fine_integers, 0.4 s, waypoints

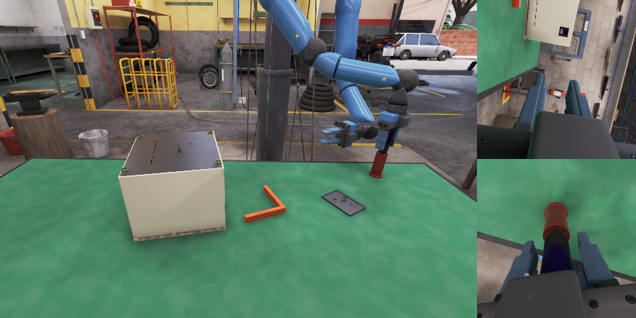R 506 129 133, 0 0 -100, 16 -99 0, 52. L 388 -48 138, 0 -100 -1, -1 -1 100, 28. Base. Camera 1082 -667 492, -83 32 -46, 35 94 1
50644,12946,13258,-31289,-2571,33,5197,38766,-4812,13750,15773,-73,23,2761,0,0,0

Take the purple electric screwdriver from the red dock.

50657,12964,13251,-31290,-2572,32,2136,38756,-4836,13766,15767,-79,27,2761,2,-6,-2
